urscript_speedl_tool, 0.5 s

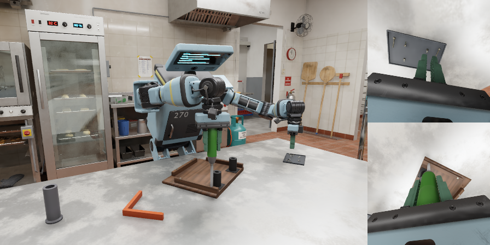R 96 237 775, 0 100 0, -99 0 -11, 34. L 573 359 1181, 0 100 0, 50 0 87, 10. Base. Camera 421, 0 19 98, 100 1 0

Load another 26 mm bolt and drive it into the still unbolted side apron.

speedl(in_tool([0.000, 0.000, 0.000, 0.00, 0.00, 0.00]), a=5) # right
rq_move(200) # right
speedl(in_tool([0.000, 0.029, 0.033, 0.00, 0.00, 0.00]), a=5) # left
rq_move(232) # left
set_base([0.000, 0.000, 0.000])
